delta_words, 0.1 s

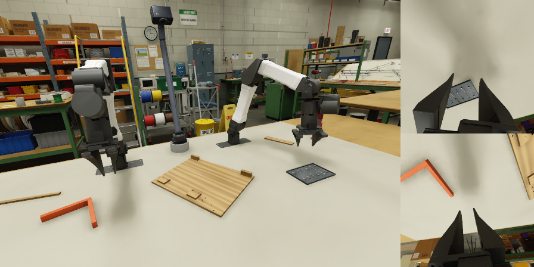R -272 260 457, 11 95 -29, 93 0 37, 26. L 447 330 746, 6 99 -8, 96 -8 -25, 56. Camera 1161, -2 33 94, 100 5 0

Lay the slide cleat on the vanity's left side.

L right 10 down 3 away 42 tipnear 1 ccw 10 tipleft 1 close 1
